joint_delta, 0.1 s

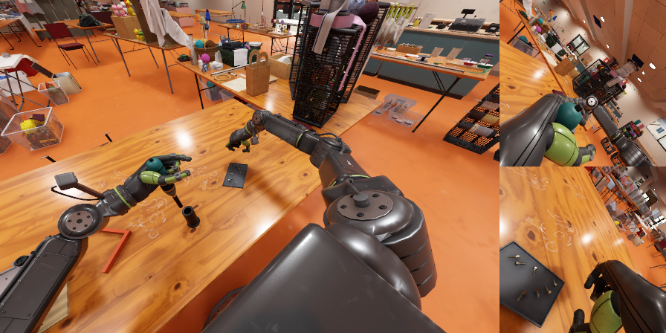R joints 50 53 -46 63 87 -56 -49, 586 -411 73, 9 -9 -99, 75 66 1, 22, tips 17 21 107, 17 72 108, 6 44 74, -10 40 66, -22 39 60. L joints 46 25 -54 103 108 -30 39, 416 -119 306, -50 -87 1, -87 50 0, 20, tips 14 -23 124, 15 -71 126, 6 -44 74, -9 -36 71, -22 -33 68. Torso joints 408. Base. Head -40 46. Camera 85 -54 617, 52 -44 -73, -65 -76 0

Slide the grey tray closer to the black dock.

R501498500492496504496499t500500500m500500499l500500499 L503501498501497500503499t500499500i500500500m500499498r500491491l500493481 B500500500 E501500
